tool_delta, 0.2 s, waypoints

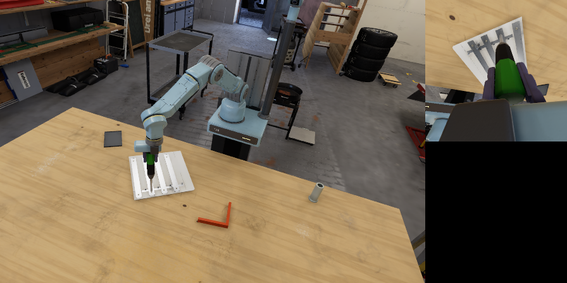R -156 718 826, 0 100 -1, -98 0 -19, 33. Base. Camera 1691, 7 58 81, 99 -12 0

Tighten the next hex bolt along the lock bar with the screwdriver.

R500500501500500500468
